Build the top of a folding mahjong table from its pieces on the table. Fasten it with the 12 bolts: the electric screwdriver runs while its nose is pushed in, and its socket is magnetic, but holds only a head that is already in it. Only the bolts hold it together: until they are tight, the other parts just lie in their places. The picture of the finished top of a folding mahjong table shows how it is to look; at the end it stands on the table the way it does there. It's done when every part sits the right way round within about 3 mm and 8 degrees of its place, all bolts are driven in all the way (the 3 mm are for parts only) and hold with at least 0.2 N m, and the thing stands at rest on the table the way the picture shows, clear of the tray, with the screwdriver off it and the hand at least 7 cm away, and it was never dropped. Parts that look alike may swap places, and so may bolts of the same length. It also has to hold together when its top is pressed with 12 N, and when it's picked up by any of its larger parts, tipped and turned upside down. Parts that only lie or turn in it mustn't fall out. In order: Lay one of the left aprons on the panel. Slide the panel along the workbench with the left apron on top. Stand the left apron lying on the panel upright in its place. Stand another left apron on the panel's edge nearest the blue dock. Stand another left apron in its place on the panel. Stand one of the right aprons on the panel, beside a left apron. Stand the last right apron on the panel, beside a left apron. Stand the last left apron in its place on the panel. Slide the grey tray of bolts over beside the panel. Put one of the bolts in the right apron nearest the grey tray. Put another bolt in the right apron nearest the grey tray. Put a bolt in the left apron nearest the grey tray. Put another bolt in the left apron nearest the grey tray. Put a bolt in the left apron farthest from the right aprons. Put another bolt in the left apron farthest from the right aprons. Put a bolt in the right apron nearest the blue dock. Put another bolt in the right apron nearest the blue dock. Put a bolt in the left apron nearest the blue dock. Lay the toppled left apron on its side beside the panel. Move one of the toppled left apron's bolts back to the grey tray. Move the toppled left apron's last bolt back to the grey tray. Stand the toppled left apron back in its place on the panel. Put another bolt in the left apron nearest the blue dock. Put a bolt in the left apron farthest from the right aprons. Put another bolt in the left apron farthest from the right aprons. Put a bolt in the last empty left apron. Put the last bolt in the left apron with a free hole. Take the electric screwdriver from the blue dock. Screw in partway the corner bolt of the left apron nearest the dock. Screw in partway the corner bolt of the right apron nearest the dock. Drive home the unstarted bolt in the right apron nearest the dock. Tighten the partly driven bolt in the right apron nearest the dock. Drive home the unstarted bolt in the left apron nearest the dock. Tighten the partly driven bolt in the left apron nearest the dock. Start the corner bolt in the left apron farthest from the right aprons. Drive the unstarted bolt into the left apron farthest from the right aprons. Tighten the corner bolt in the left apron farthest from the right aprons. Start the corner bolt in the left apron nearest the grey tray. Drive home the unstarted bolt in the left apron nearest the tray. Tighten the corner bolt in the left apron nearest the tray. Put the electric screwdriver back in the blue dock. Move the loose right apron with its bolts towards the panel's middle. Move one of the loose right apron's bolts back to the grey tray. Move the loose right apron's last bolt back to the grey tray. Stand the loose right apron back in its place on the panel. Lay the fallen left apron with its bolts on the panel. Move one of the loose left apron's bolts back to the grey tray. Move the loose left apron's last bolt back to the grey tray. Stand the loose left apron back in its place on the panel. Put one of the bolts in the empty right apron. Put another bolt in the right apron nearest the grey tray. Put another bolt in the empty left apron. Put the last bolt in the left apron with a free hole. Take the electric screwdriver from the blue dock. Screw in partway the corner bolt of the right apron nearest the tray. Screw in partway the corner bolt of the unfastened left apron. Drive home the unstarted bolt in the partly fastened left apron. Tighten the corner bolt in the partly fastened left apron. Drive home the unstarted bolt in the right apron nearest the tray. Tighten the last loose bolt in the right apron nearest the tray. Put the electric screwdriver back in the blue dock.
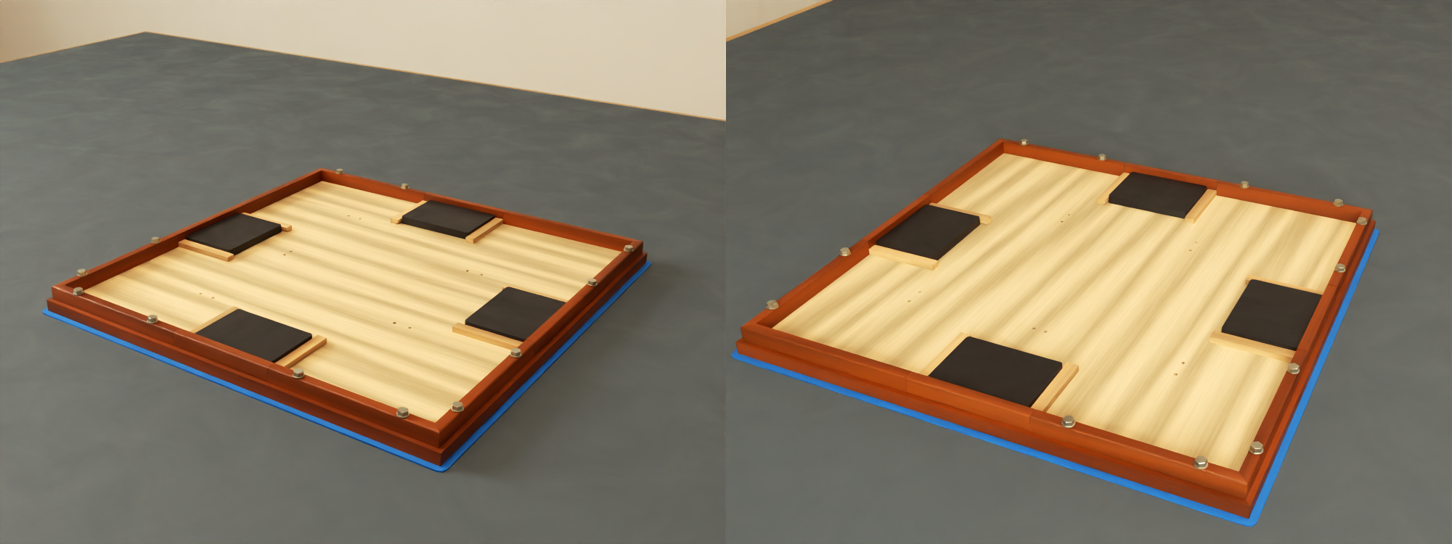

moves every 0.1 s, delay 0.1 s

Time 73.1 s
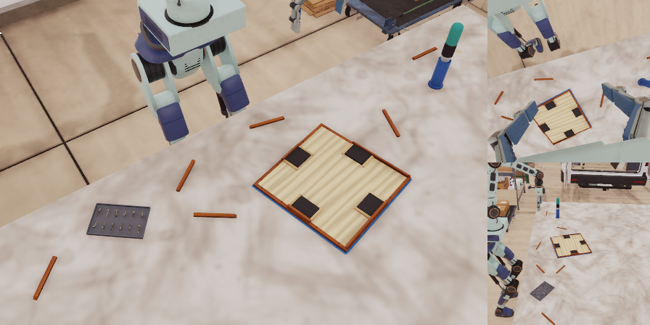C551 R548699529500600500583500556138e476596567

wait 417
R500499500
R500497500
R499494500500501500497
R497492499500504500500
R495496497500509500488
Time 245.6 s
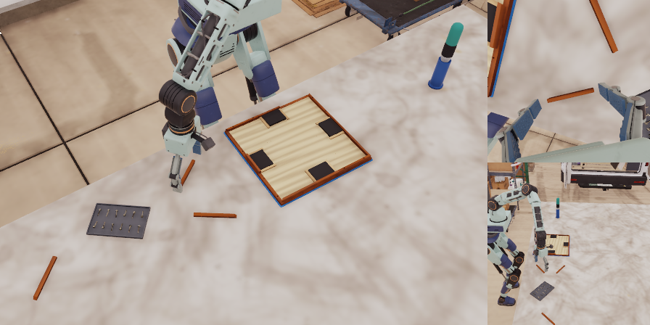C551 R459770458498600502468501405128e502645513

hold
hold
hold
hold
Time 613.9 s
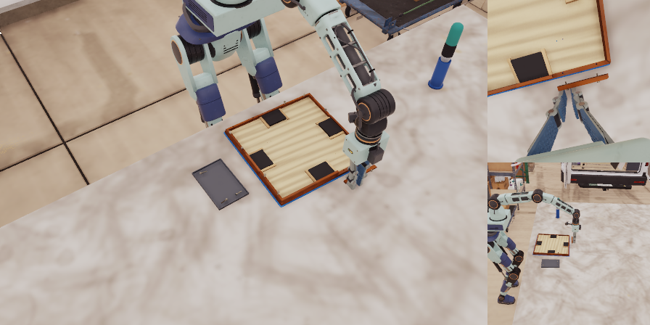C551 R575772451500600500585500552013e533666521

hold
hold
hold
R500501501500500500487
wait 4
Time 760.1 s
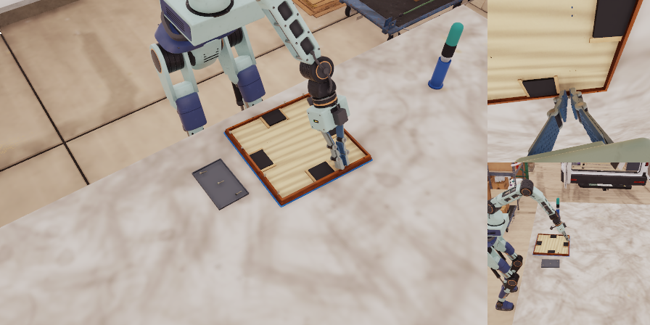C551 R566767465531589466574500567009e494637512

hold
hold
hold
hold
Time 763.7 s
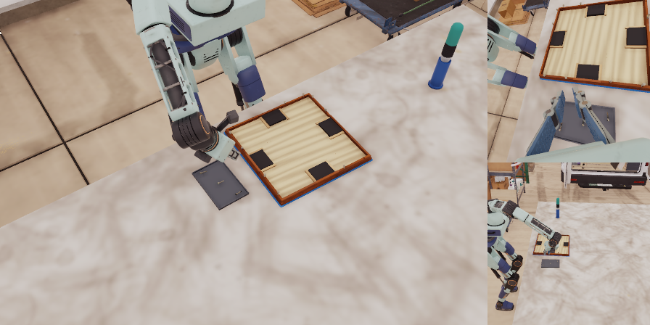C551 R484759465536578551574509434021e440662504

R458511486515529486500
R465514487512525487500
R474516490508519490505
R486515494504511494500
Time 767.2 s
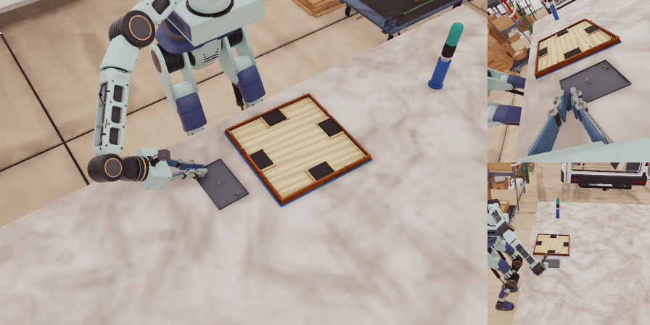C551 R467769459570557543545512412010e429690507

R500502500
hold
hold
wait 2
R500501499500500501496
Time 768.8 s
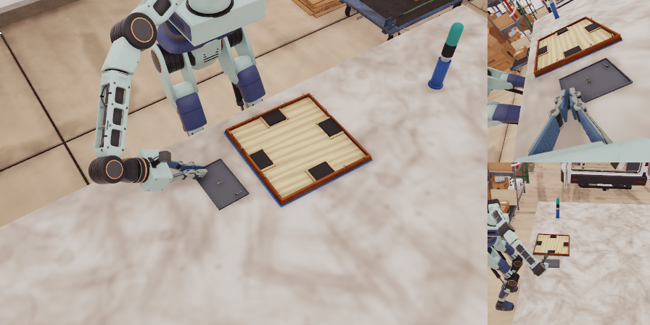C551 R467770459570557544546512412006e430691506

R501501498
R502501496
R503501495
R503501496
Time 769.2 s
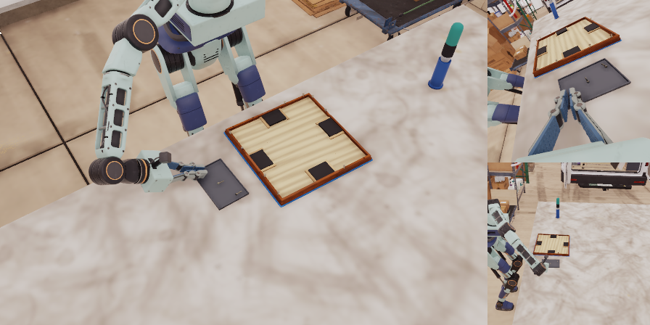C551 R468770458569557544546512412006e432693506

R502501498500500500507
hold
hold
hold
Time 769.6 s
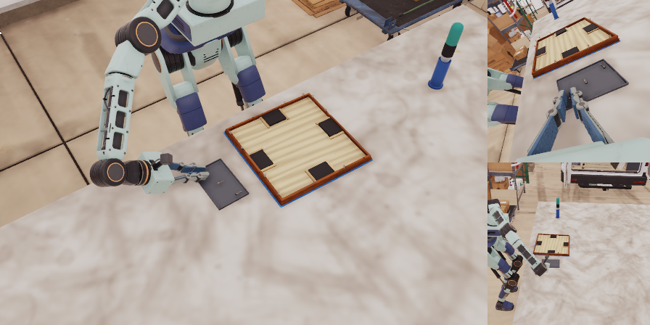C551 R468770457569557544546512412013e432693505

hold
R500499499
R500498499499500499507
R500495500496500498500
R500493500493500497511
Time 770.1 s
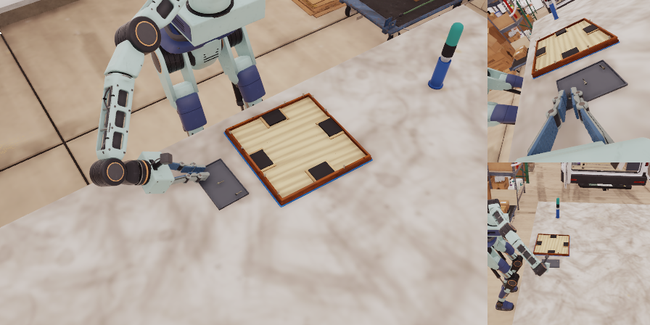C551 R468770457570557543546511412016e432693505

R500494500493500497500
R500496500494500497500
hold
R499499500
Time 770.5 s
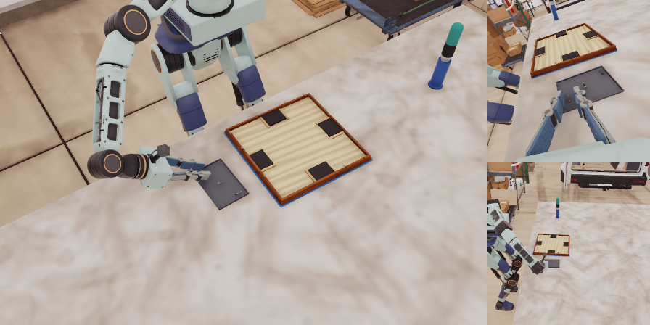C551 R468767457573558538546500411024e426686508

hold
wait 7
R500501500500500500493
R499503501500501500500
R499506502500501500486e494504504
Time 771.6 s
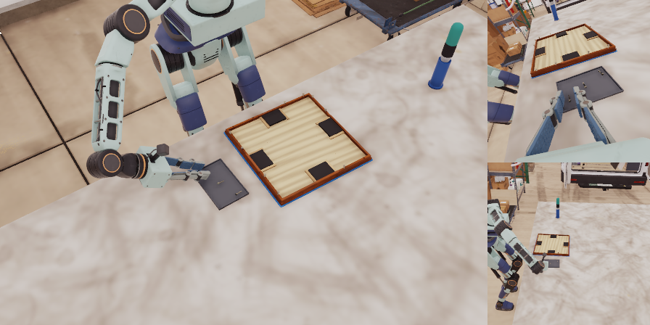C551 R468768457573557538546500411020e426687508

R499507502
R500506502500501500500
R500504501
hold
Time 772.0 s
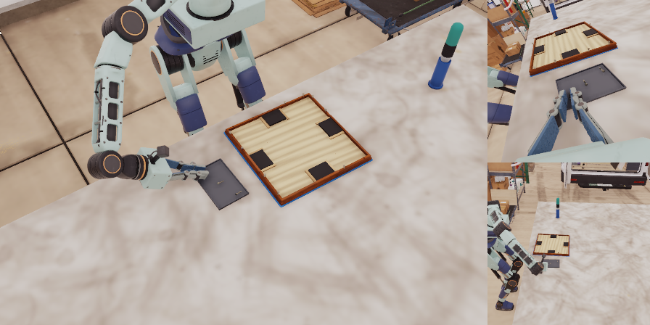C551 R468770458573558537545500411010e424688509

hold
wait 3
R500502500500500500495
R500502500500500500495
R500502500500500500495
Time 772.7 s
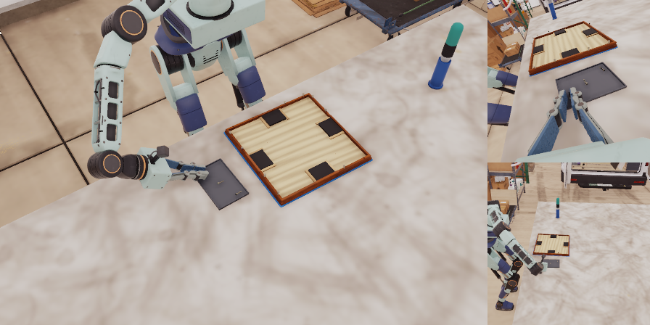C551 R468771458573557536545500410010e424688510

R499500500
hold
R500501500
hold
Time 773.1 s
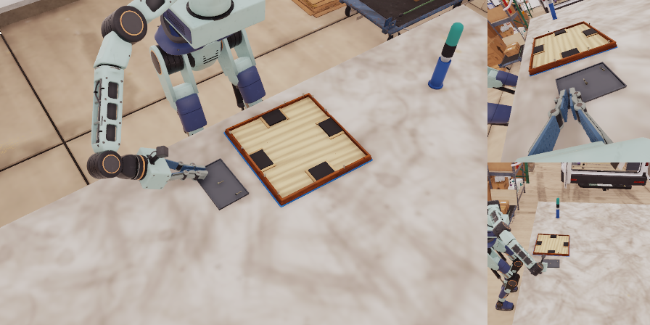C551 R468771458573557536545500410006e424689510

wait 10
R501500500
R501498500
R502493500499499500500
R503487501499498501500
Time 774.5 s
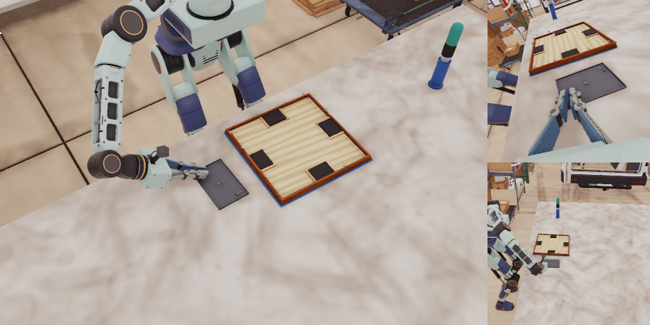C551 R468770458573557537545500411006e424687510

R508484503498494504500
R518483506496489508500
R529483508492482512500
R538486511489476515500
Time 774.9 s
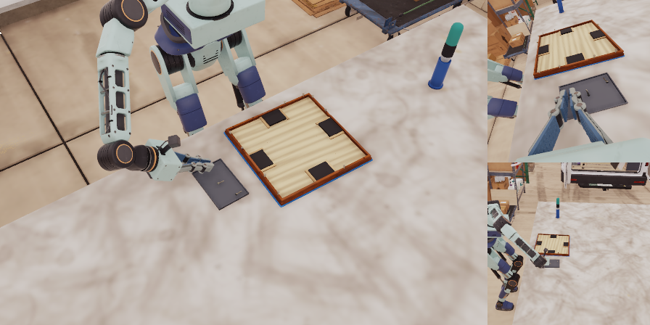C551 R475762461560568543559499419006e429673508

R544489512486473515500e539453492
R548491511484472514500
R548493509483473513500
R549494508482474511500e543462502
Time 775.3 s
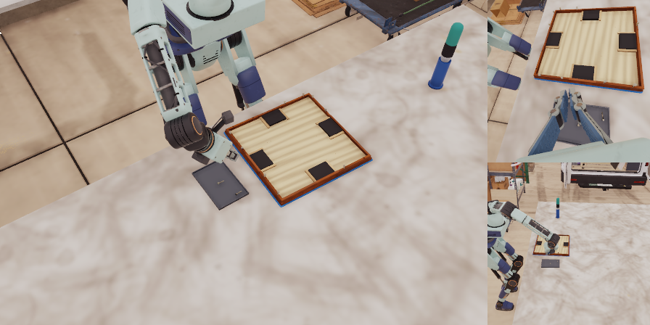C551 R495759465525587542586500449006e447654506

R550495508481474508500
R550496507481475506500
R550497506482476504500
R550497506482477503500e535480509
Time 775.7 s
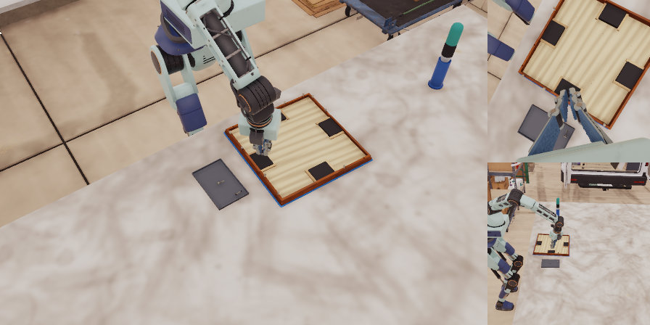C551 R517757469503598521599500486006e465640509

R552497506482478501500
R553497506483478499500
R552498505484478498500
R553499504484479496500
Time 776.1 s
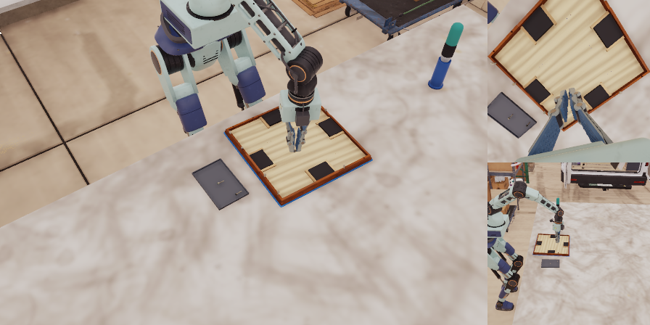C551 R540756471500600496598500519006e480634513

R553500504484480495500e528492510
R552500504485480494500
R553501503485480493500
R552502503486480492500
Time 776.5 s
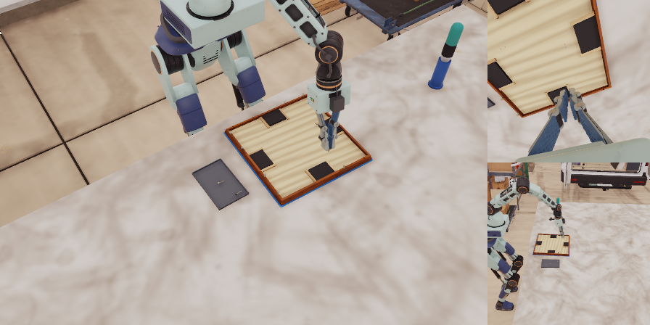C551 R560756473511597477590500545006e489632517

R547505504488483492500e525502507
R538508502491486493500
R527512501494490495500
R514514500497495497500
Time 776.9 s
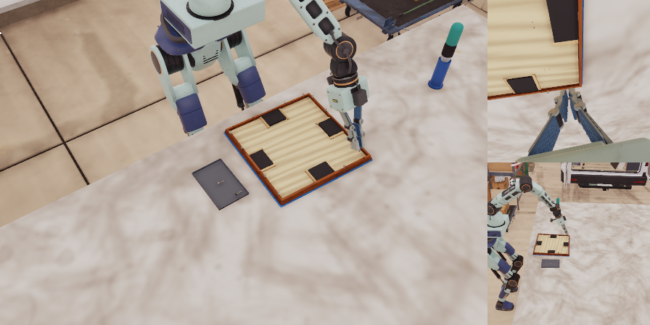C551 R580760475529590467575501566006e503633520

R505512500499498498500
R501509499
R500505500
R500502499
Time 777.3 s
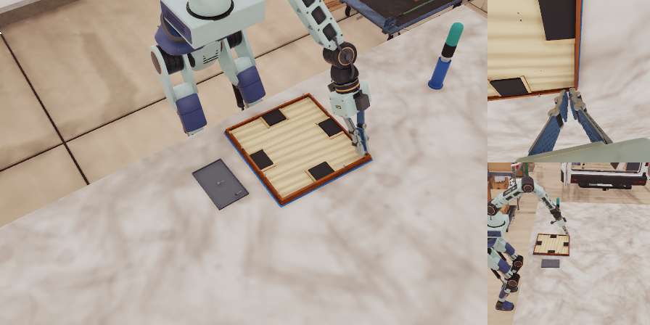C551 R581764475531589467574500567006e505635520

hold
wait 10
R499501499
R499502499
hold
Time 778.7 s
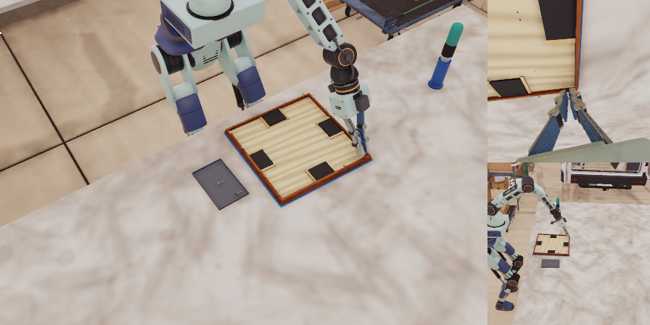C551 R581764475531589467574500567006e506635520

hold
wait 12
R501500499
hold
R500500500
